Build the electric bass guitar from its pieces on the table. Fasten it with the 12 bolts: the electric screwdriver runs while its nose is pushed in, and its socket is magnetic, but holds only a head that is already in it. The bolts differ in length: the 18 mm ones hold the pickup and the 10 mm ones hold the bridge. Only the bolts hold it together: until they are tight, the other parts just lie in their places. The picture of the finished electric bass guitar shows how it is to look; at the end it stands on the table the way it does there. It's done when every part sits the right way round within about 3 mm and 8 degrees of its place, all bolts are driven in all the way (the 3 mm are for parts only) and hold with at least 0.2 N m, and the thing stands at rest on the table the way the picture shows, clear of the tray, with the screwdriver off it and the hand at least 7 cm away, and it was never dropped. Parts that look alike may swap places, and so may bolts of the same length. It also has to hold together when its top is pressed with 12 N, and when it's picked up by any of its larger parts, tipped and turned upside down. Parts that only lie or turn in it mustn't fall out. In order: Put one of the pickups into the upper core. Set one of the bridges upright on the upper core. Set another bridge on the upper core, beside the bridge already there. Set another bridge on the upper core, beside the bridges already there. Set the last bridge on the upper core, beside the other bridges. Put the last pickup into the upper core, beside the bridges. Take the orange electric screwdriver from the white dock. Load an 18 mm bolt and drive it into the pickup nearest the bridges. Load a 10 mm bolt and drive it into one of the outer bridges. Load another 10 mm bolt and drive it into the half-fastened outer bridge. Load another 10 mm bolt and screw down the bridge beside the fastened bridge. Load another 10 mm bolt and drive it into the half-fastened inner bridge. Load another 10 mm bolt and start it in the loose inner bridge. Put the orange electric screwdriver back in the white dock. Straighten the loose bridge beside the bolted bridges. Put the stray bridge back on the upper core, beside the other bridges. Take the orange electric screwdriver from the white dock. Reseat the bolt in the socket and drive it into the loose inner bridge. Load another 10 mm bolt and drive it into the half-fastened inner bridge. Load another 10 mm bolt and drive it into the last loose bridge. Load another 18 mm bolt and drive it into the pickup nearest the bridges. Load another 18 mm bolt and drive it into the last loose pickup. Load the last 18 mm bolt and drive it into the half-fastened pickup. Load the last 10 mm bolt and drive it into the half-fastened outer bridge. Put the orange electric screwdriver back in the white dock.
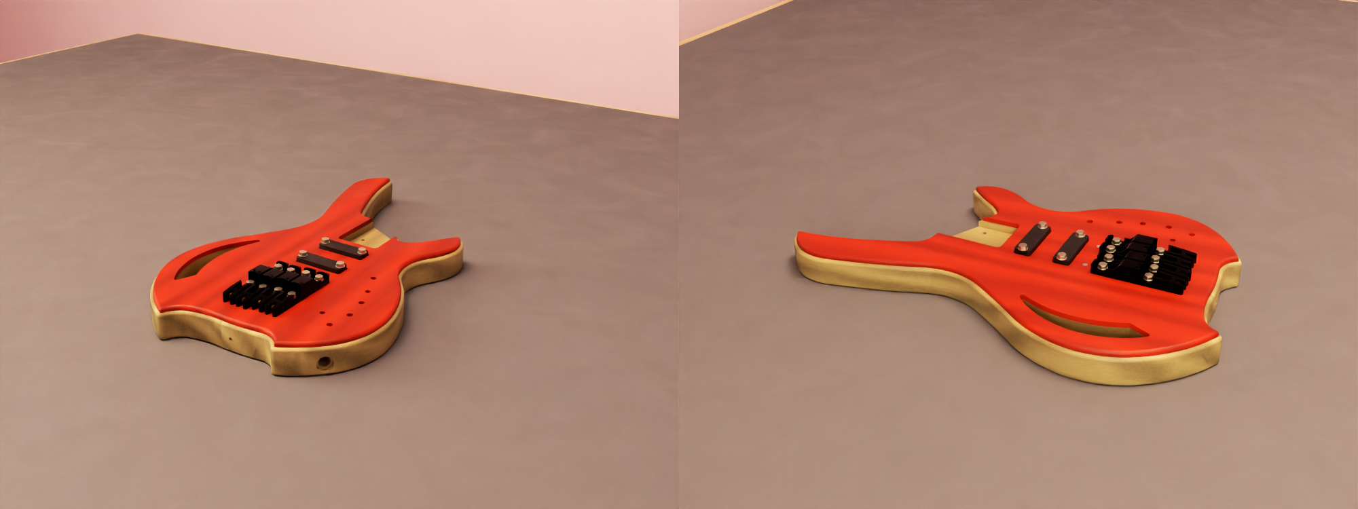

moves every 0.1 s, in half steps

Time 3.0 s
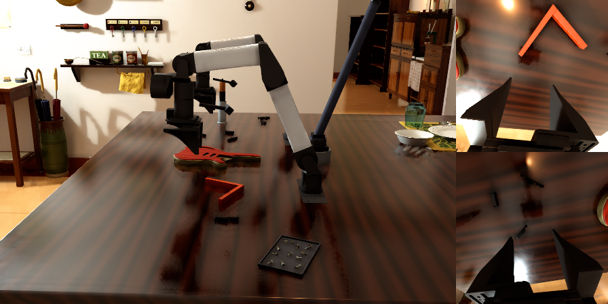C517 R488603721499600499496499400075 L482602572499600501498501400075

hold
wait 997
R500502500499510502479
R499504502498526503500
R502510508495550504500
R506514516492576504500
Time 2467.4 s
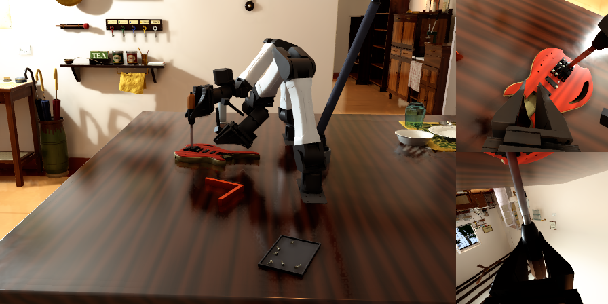C517 R466594653428513432569504428027 L492615637432571482477502597024

hold
hold
hold
hold
hold
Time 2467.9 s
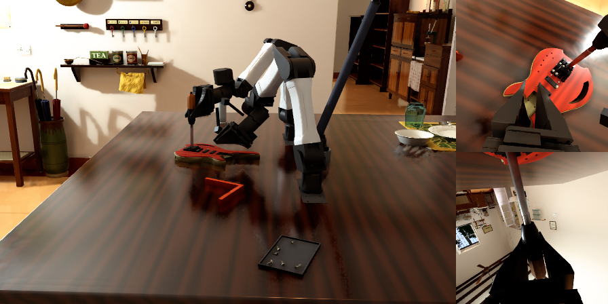C517 R466594653428513432569504428027 L492615637432571482477502597024

hold
hold
hold
hold
hold
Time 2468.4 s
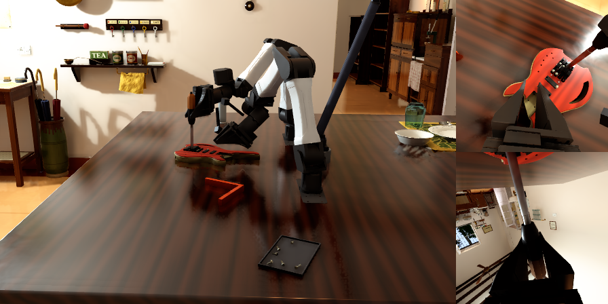C517 R466594653428513432569504428027 L492615637432571482477502597024

hold
hold
hold
hold
hold
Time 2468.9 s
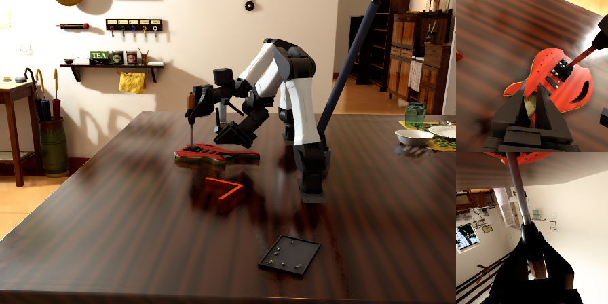C517 R466594653428513432569504428027 L492615637432571482477502597024

hold
hold
hold
hold
hold
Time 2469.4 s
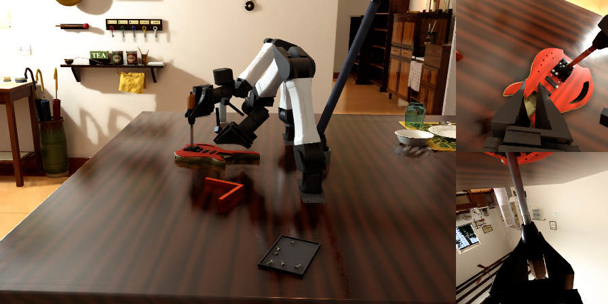C517 R466594653428513432569504428027 L492615637432571482477502597024

hold
hold
hold
hold
hold
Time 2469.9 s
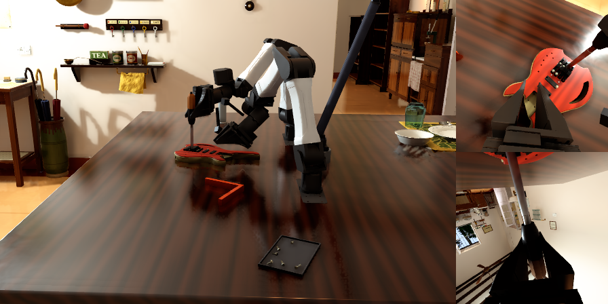C517 R466594653428513432569504428027 L492615637432571482477502597024

hold
hold
hold
hold
hold
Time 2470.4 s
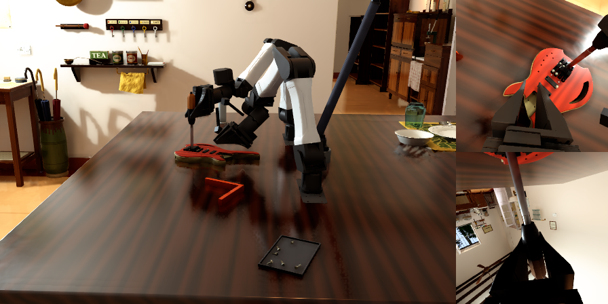C517 R466594653428513432569504428027 L492615637432571482477502597024

hold
hold
hold
hold
hold
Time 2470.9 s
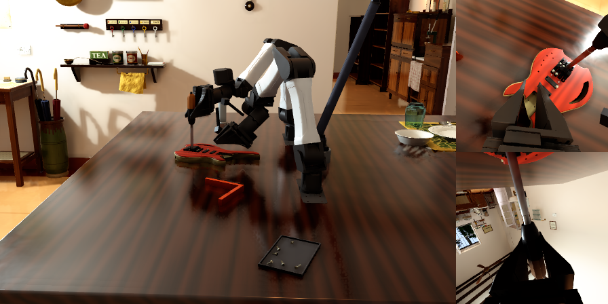C517 R466594653428513432569504428027 L492615637432571482477502597024

hold
hold
hold
hold
hold
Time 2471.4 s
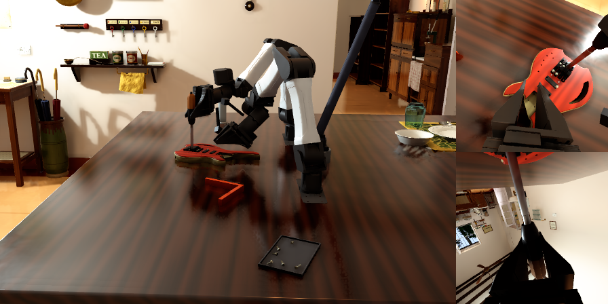C517 R466594653428513432569504428027 L492615637432571482477502597024

hold
hold
hold
hold
hold
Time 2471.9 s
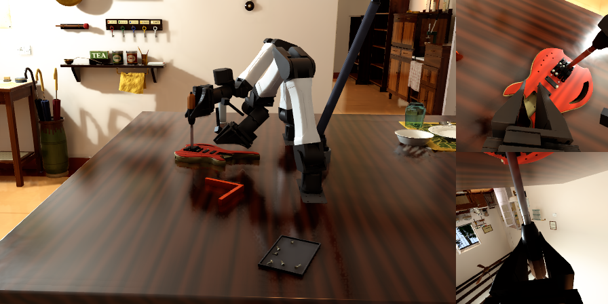C517 R466594653428513432569504428027 L492615637432571482477502597024

hold
hold
hold
hold
hold
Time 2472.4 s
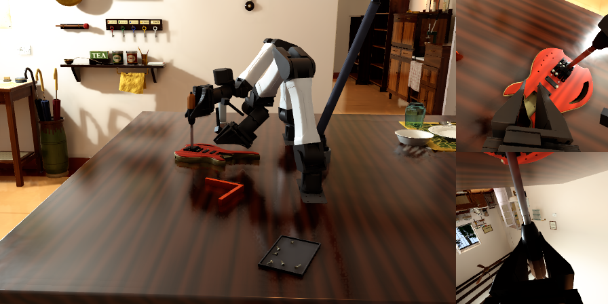C517 R466594653428513432569504428027 L492615637432571482477502597024

hold
hold
hold
hold
hold
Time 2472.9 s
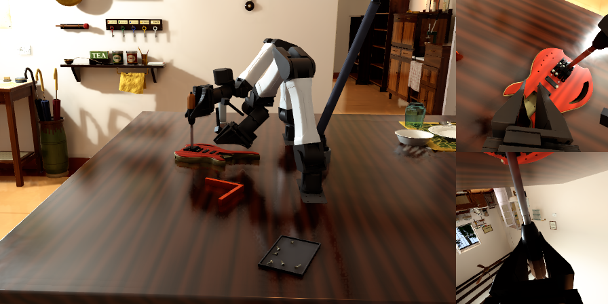C517 R466594653428513432569504428027 L492615637432571482477502597024

hold
hold
hold
hold
hold
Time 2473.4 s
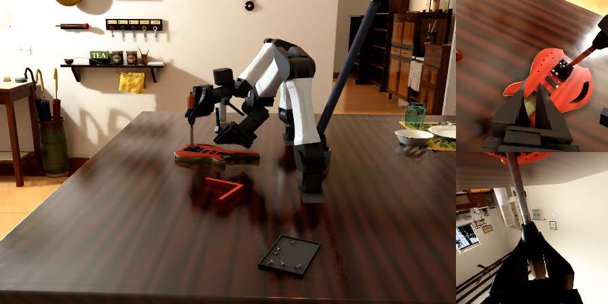C517 R466594653428513432569504428027 L492615637432571482477502597024

hold
hold
hold
hold
hold
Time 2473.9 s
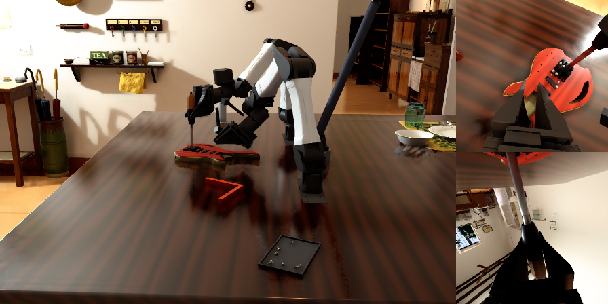C517 R466594653428513432569504428027 L492615637432571482477502597024

hold
hold
hold
hold
hold
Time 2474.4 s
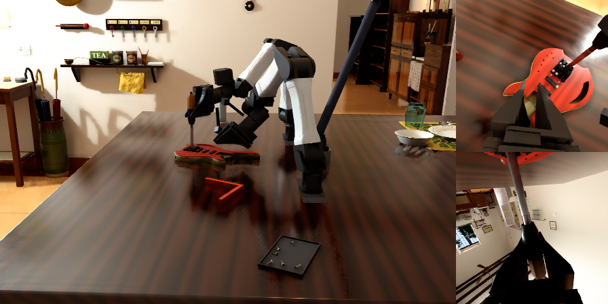C517 R466594653428513432569504428027 L492615637432571482477502597024

hold
hold
hold
hold
hold
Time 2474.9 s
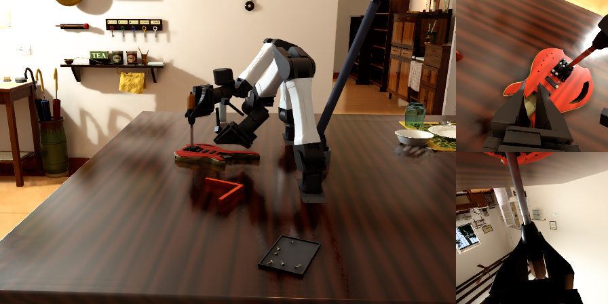C517 R466594653428513432569504428027 L492615637432571482477502597024

hold
R504506498
R503502495
R502498494499498497500
R502492494498498499500
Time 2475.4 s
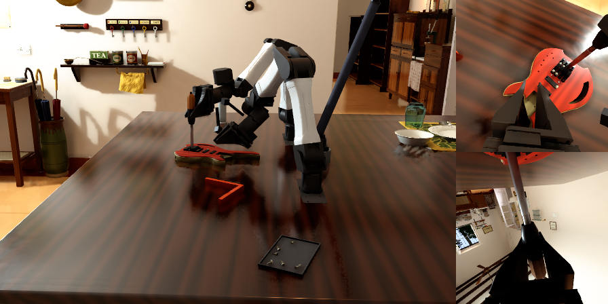C517 R466594653428514432569504428027 L492615637432571482477502597024

R499486494496498502500
R499480494495498504500
R499474494
R498470492495498507500
R498466492
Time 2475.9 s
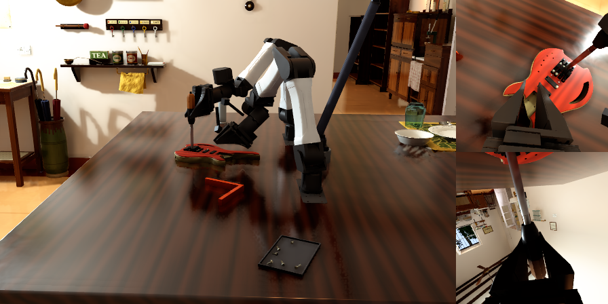C517 R466593652428514432569504428027 L492615637432571482477502597024

R497466493494498508500
R497466493
R496466495
R498464496
R498462496
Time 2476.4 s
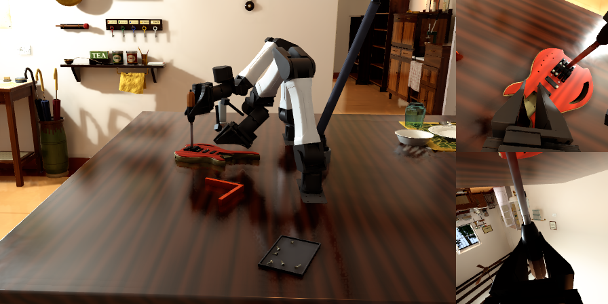C517 R466591652428513432569504428027 L492615637432571482477502597024

R499458494
R499454494
R498450496
R499452497
R499458497
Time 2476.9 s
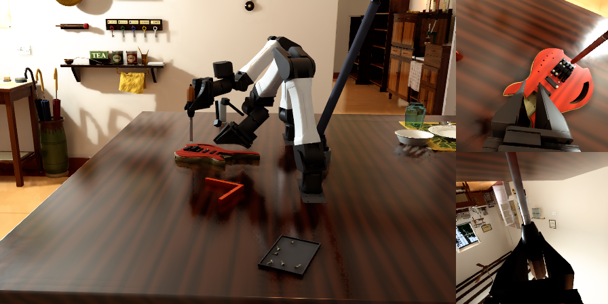C517 R466586653428512432569505428027 L492615637432571482477502597024

R501466496
R501472496
hold
hold
hold
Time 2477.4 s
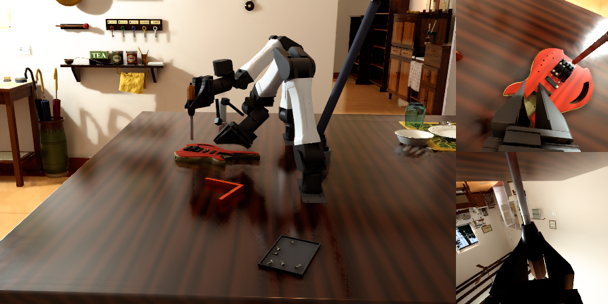C517 R466586653428513432569504428027 L492615637432571482477502597024

hold
hold
hold
hold
hold
hold
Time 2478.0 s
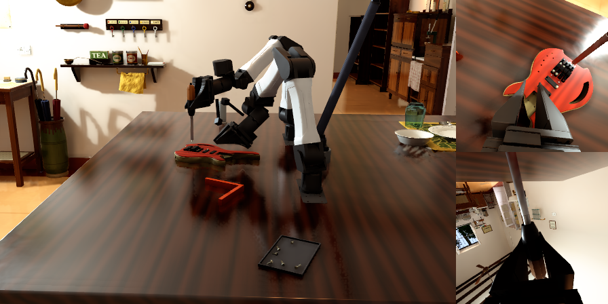C517 R466586653428514432569504428027 L492615637432571482477502597024

hold
hold
hold
hold
hold
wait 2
